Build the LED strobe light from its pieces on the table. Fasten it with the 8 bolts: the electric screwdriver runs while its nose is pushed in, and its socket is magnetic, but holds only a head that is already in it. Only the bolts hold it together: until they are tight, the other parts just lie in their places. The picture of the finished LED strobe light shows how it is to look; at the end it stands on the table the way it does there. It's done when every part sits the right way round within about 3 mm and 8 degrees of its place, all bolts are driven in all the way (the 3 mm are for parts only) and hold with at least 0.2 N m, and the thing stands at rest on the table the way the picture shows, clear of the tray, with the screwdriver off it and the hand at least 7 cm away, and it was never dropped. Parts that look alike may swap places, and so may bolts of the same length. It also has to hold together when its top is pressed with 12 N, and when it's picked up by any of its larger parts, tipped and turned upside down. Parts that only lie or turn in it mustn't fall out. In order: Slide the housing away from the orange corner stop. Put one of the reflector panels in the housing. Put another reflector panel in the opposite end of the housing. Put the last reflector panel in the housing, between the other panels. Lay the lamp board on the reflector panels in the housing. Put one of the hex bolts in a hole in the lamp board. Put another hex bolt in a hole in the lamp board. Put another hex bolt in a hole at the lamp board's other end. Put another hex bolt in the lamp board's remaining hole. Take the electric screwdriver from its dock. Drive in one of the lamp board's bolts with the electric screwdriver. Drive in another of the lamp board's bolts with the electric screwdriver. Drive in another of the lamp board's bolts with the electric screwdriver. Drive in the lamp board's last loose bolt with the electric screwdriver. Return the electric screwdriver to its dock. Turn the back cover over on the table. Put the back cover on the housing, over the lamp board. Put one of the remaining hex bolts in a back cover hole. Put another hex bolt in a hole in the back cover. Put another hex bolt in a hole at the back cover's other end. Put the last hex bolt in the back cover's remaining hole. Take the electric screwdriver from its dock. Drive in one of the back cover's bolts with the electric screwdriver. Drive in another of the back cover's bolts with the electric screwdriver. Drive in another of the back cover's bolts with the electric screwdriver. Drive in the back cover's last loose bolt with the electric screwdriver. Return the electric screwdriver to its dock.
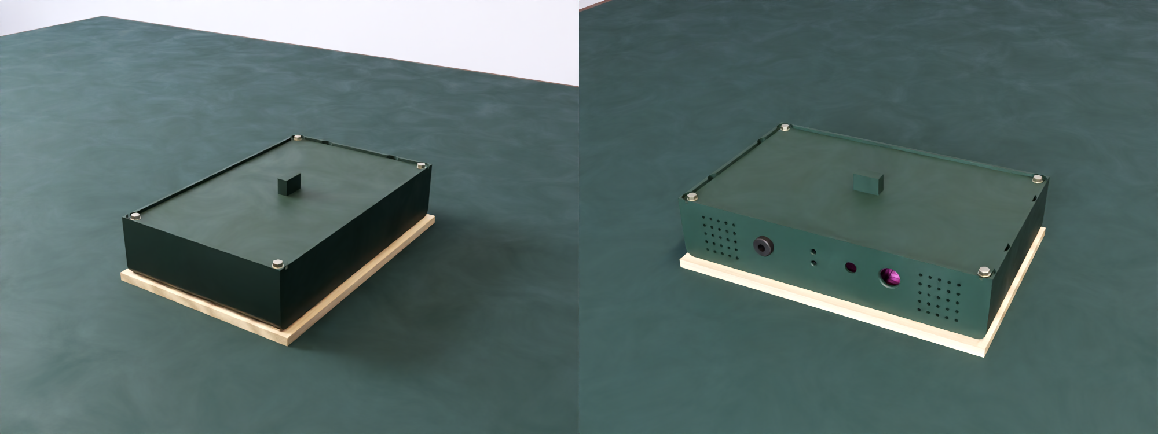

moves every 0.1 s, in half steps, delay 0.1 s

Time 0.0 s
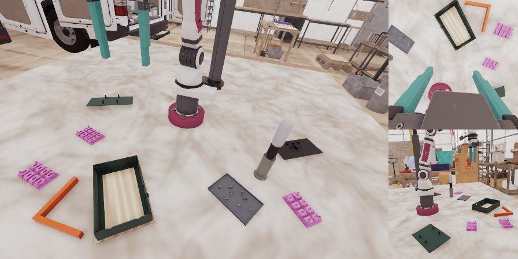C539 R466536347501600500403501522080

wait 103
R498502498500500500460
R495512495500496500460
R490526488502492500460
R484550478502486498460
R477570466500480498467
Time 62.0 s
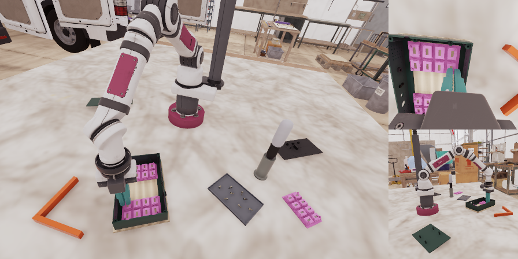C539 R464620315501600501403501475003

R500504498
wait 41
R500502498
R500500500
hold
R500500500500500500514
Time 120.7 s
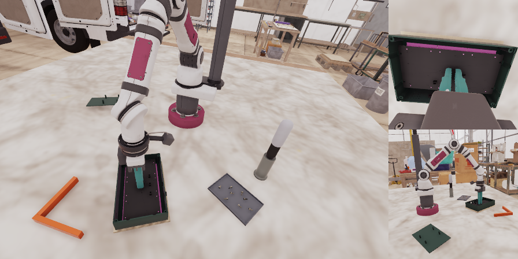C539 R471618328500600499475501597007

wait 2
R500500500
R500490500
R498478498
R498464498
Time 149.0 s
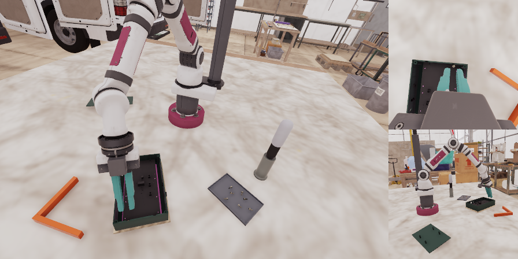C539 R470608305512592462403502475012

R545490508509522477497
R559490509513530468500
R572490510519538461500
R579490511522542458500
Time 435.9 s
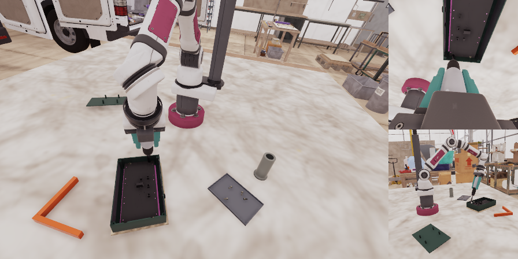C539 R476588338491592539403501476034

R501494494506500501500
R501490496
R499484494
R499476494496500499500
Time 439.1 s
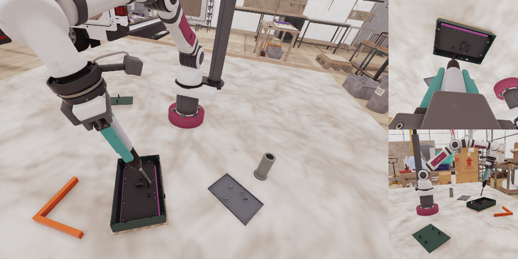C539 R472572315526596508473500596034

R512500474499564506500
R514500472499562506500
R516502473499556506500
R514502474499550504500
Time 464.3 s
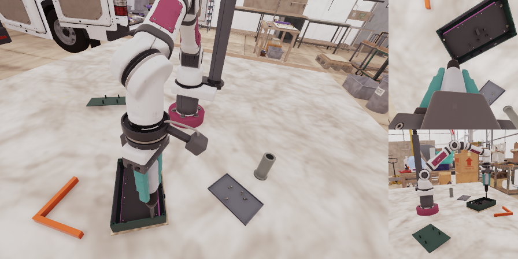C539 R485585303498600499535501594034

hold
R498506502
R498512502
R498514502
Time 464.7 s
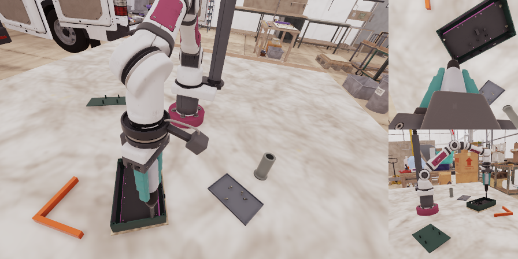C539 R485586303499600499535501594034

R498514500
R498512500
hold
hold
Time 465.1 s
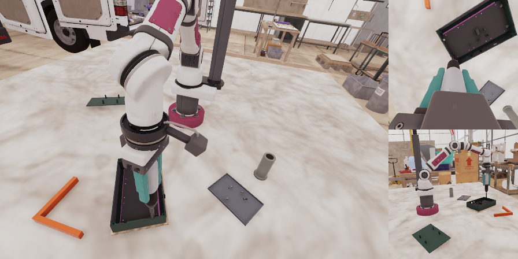C539 R485586303499600500535501594034

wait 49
R498504500
R500496498
R500492498
R500496500500500500500
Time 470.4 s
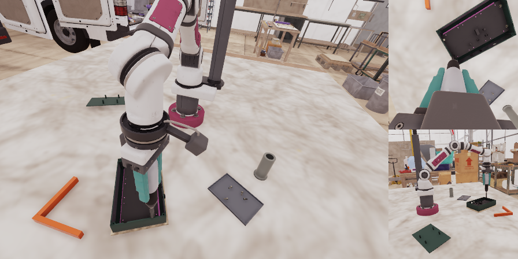C539 R485585303498600500535500593034

R496498501498500498500
R491498502499502494500
R485498505498502489500
R480498508495500487500
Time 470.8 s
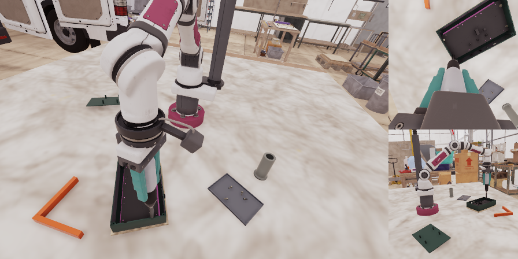C539 R483585303503600499536500593034

R477500511493500484500
R477502511493502484500
R475502511494502482500
R473502510492500480500
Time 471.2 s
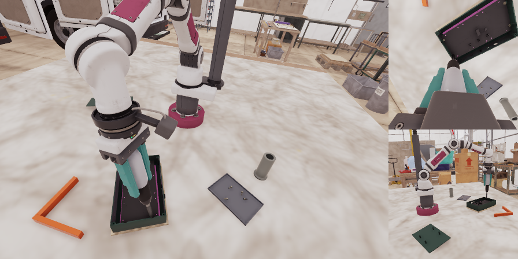C539 R479585305516599493537501593034

R474502508492500480500
R474504508494500480500
R477504509496498483500
R481504510495498485500
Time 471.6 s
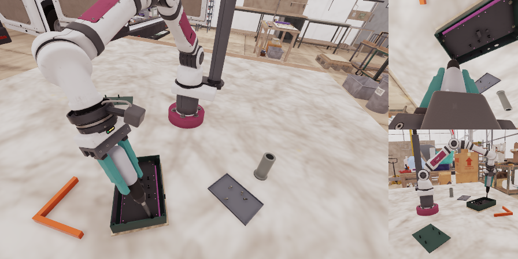C539 R474587307532594487537500593034

R488500508496500489500
R491498504496500491500
R493494503
R493490503498500498500
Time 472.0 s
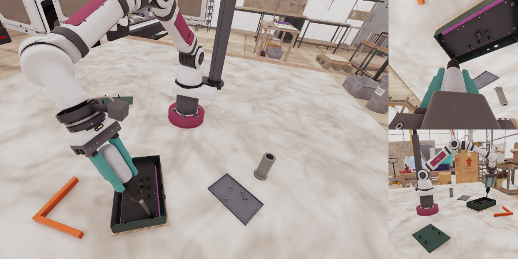C539 R471587308539591485536500593034

R496480501
R496472499500500502500
R498466500501500504500
R500464502503500505500
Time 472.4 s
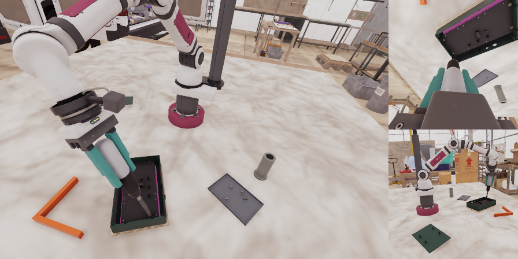C539 R470583308538591485536501593034

R500474502
hold
R500496500
hold
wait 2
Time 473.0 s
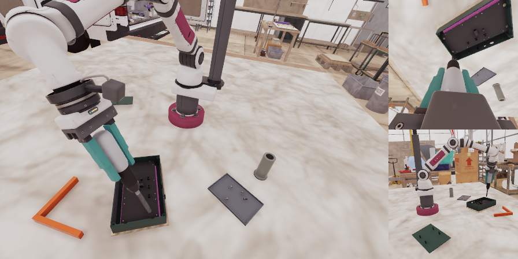C539 R470579309537592486536500593034

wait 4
R506496501
R517492506
R534484514502500502500
R553476522503500505500
R570470528505502507500
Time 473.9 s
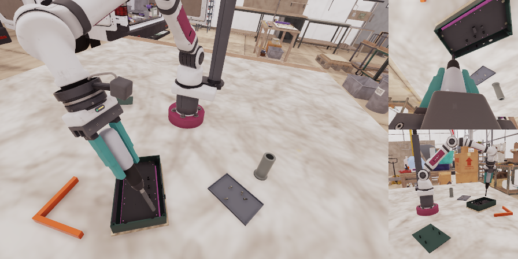C539 R474577310536592486536500593034

R585466533505502507500
R592464537504502509500
R596468538506504510500
R596472538506504510500
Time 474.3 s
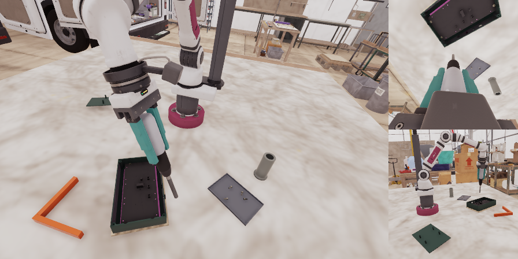C539 R490571316529595487538501593034

R598476538507504508500
R600476539507504508500
R602478541507504508500
R602480541504504509500
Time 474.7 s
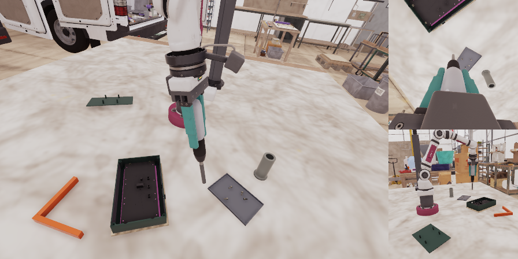C539 R510566324521597490541501591034

R600482540504504509500
R597482542507504508500
R597484542507504508500
R597488542507506508500
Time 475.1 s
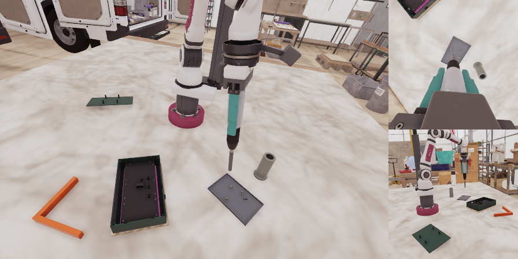C539 R531562333513599492543501590034

R598492540507506508500
R598494540507506508500
R600498539506506510500
R597506536507506508500
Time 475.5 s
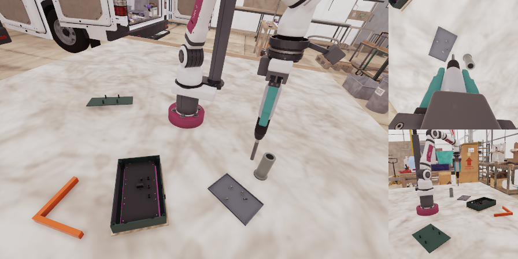C539 R551561341506600496547501588034

R583518533507504508500
R564528526505504505500
R543536520503504505500
R524544511503504503500
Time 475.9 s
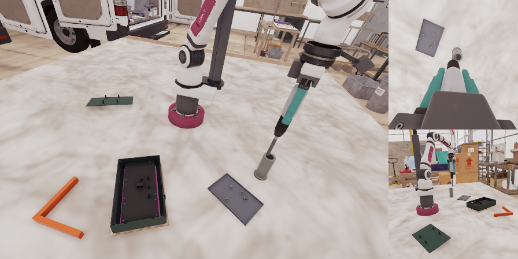C539 R567564348499600499550501587034

R509556506
R500564502
R495568503
R497566505
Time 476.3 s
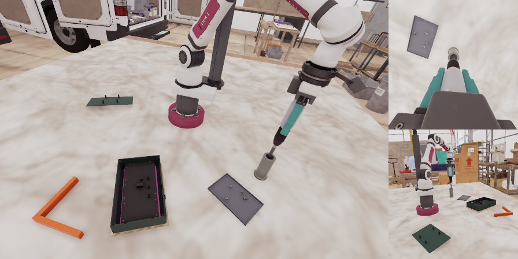C539 R570576349498600501551500586034

R500556502
R502544500
R502530498
R502520498498500498500
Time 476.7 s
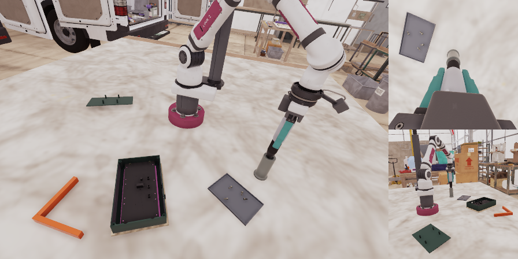C539 R570588350498600501551500586034

R502510500
R502504500
hold
hold
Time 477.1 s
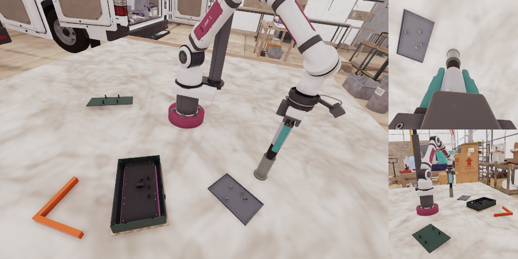C539 R571590350499600500551500586034

hold
hold
R500506500500500500514
hold
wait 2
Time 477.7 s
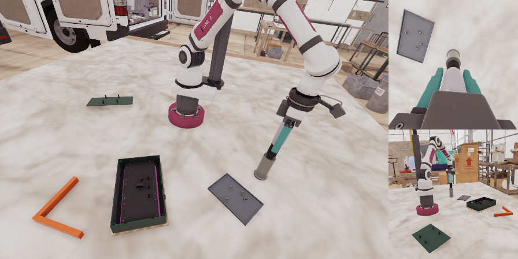C539 R571591350498600500551501586047

hold
R502492500
R504482501
R504464501498500500500
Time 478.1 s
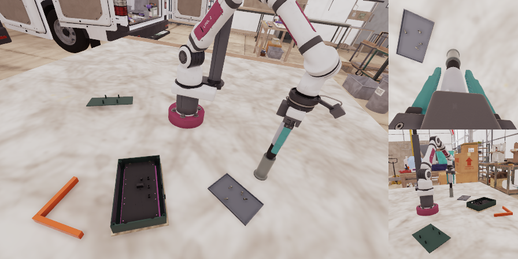C539 R571590350498600500551501586048

R502446498
R502430498
R504422499
R502424500
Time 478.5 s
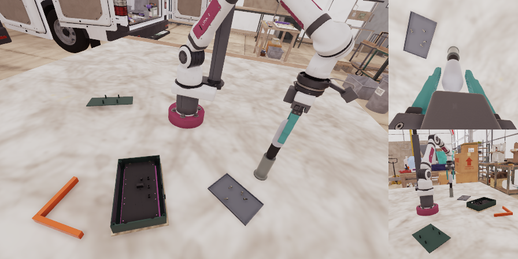C539 R572576350499600499551501586048

R500434500
R498450502502500500500
R497470503
R497486503
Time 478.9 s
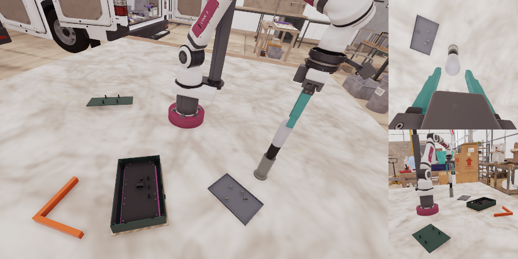C539 R572566350499600500551501586048

hold
hold
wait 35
R498500498502498500500
R493498494502494498500
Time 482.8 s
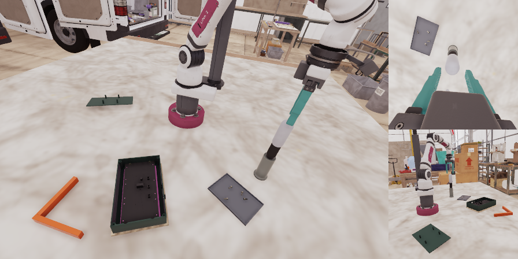C539 R571565350499600500551501586048

R486498491503490495500
R474496486506480491500
R467496481509470488500
R464496478508462481500
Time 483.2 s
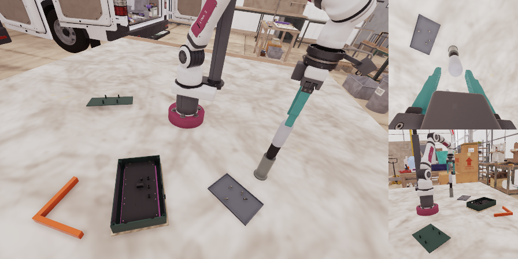C539 R568564348503600504542495591048

R460500475507460477500
R459506472505458477500
R457512472501456476500
R457514474498458473500
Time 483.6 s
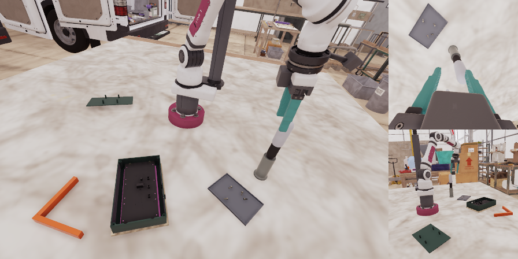C539 R561564343516598511516487598048

R456514476496460471500
R458518476492460472500
R459520474486462470500
R459522472484464472500
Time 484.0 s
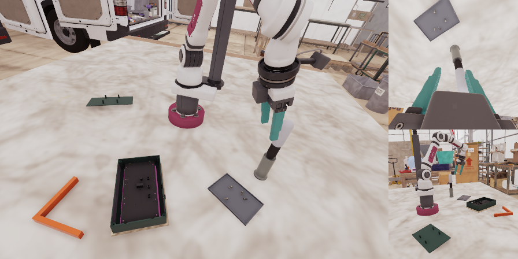C539 R552567338532594515484489598048

R459524472480466471500
R457524472475468472500
R455524470471468473500
R455526470469470475500
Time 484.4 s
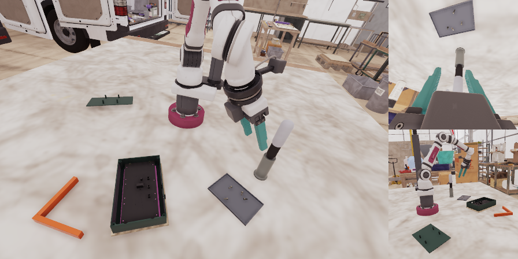C539 R543572332548587513461509591048

R455528470466474476500
R455528472462476477500
R455528472459478481500
R455528472456480486500
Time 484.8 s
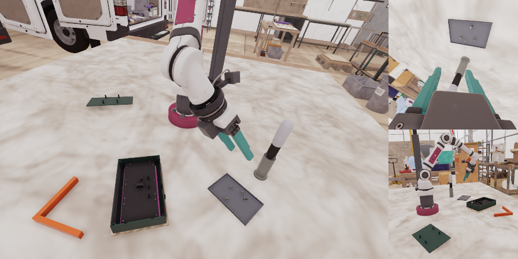C539 R533578325564577502447541574048

R455526470453482490500
R454526469450486493500
R454526469449488497500
R452526469449488501500
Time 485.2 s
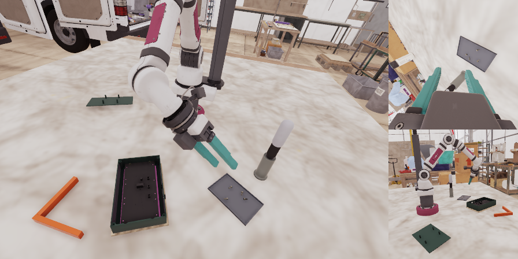C539 R525583320570571488444564553048

R450526466447490507500
R450528466448492513500
R448530466449494517500
R448532468452496522500
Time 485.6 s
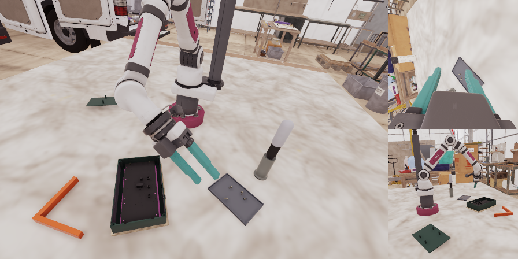C539 R514589313570564468439576522048

R450532468455498529500
R450532464456498533500
R451534463459498538500
R447536462464498543500
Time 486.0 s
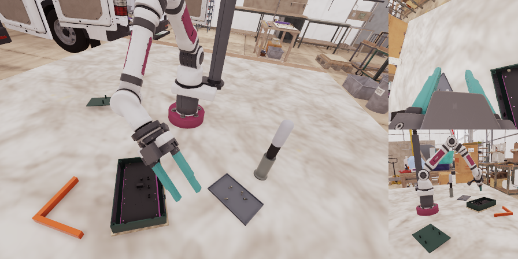C539 R504595307560562449426567495048

R443536463468498550500
R441538460473498556500
R441540460479498557500
R444540465486496554500
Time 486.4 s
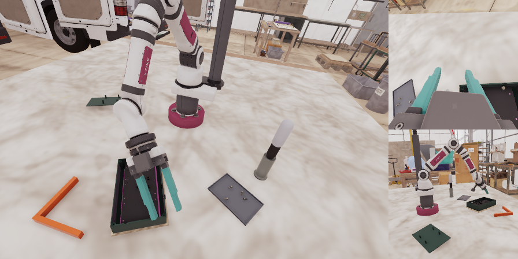C539 R491605298537566434407532480048

R451536473492496547500
R465526482497498534500
R478514489499498522500
R491504494
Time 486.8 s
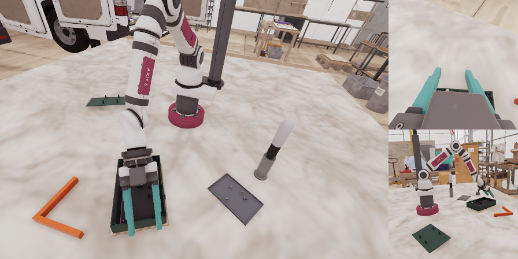C539 R482611293520570431403503476048

hold
R500500498
hold
hold
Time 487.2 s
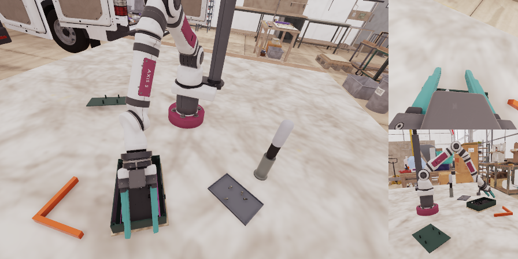C539 R481612292518571431403500475048

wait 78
R500498500500500500466
R495494505
R489490512500496502500
R480482526501490504500
R473478539503484507500
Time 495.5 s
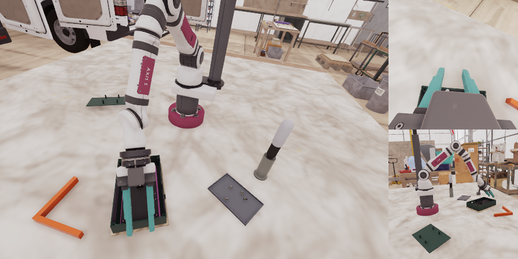C539 R480611294518571431403500475028

R466480552505478507500
R464486560505474507500
R465492568507470508500
R464498572508470508500
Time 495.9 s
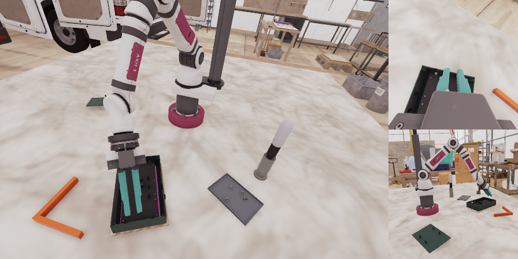C539 R474607303524573436408496461014

R462500571510470508500
R460500569510468508500
R460498571512466509500
R459496575514466509500
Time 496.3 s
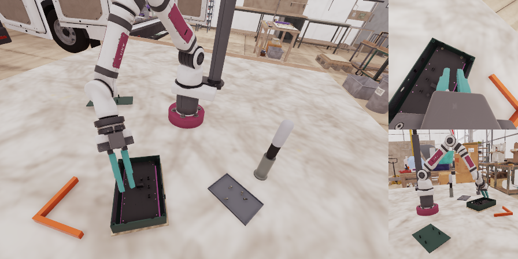C539 R466606318533578446419493442014

R456494580516466510500
R453494582519464508500
R452494590521462509500
R448496595523462509500
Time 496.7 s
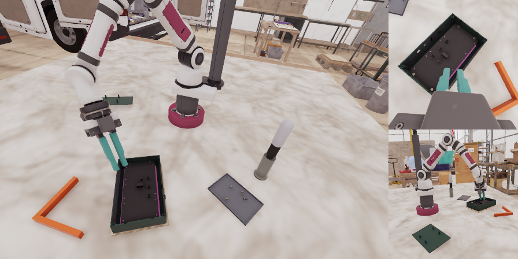C539 R457604334539584463436496423014

R447498603526460510500
R446500607530458511500
R447504609532458511500
R449506612532460513500
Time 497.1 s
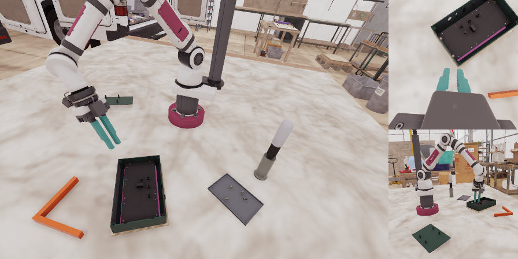C539 R446604354540591488459506409014

R448506614534460514500
R446504613536460514500
R447504611538460514500
R449506612540460515500
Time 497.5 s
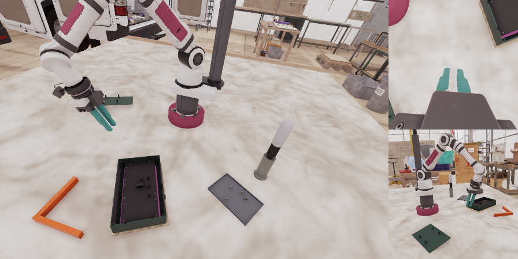C539 R435604377531593518484524404014

R446508613540460515500
R444510615539460517500
R445510611539462519500
R448512605538462521500
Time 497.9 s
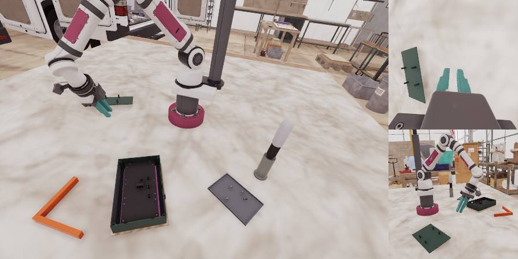C539 R424606400512587548506548412014

R453512592533466519500
R461512575527470516500
R473506549518478512500
R481502529512484509500
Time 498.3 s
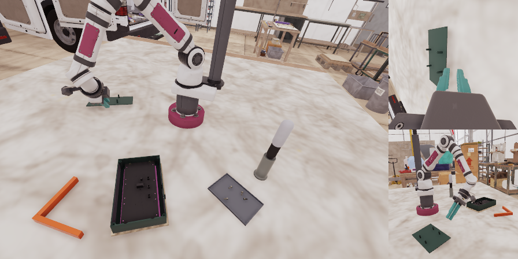C539 R414609420487573567518568429014

R491500512
hold
hold
hold
